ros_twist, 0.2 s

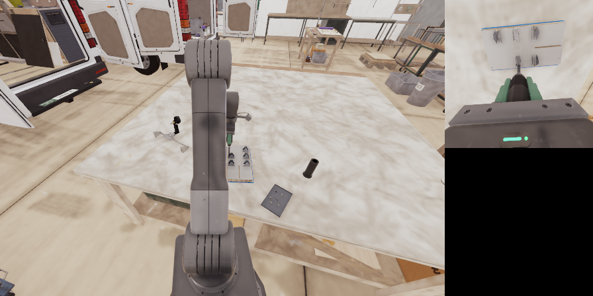R 589 -139 158, -1 0 -100, -98 17 1, 33. Base. Camera -86 -11 736, 73 -10 -68, -13 -99 0

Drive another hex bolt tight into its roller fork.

twist: {linear: {x: 0.000, y: 0.000, z: 0.000}, angular: {x: 0.00, y: 0.00, z: 0.00}}
gripper: {position: 0.023}
cmd_vel: {linear: {x: 0.000, y: 0.000}, angular: {z: 0.00}}
